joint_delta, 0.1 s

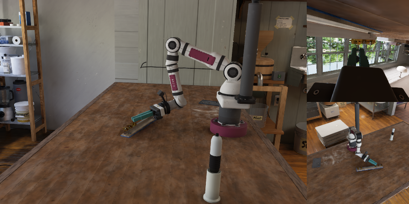R joints 13 64 130 105 104 -42, 442 62 58, 84 49 -24, -50 86 0, 6. Camera 251 1308 470, 8 -96 -25, -100 -9 2

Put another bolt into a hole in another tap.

R500508495498505493497
